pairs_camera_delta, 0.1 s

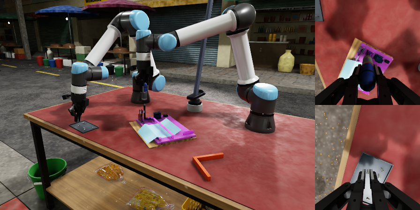R -434 68 1176, -17 92 35, 32 -29 90, 10. L -73 -94 1179, 0 95 32, 63 -25 74, 29. Camera 482, 0 -95 -31

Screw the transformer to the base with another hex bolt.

R: position x=+0 y=+0 z=+0 | L: position x=+0 y=+3 z=+1 rotation rx=-0.2 ry=+0.2 rz=+0.2 grip=-29
